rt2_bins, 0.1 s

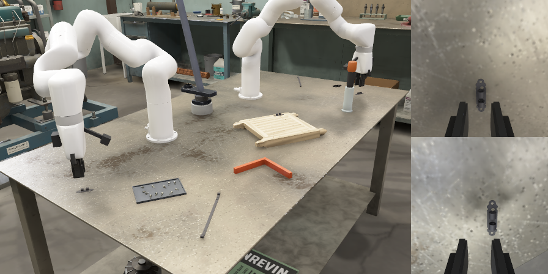R 140 -762 73, 0 0 -100, 77 -64 0, 22. L 511 656 71, 0 0 -100, -87 50 0, 22. Camera 1088 -1303 596, -58 71 -39, 78 62 -3

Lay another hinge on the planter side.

0 128 128 128 128 128 128 191 129 128 127 128 128 128 193
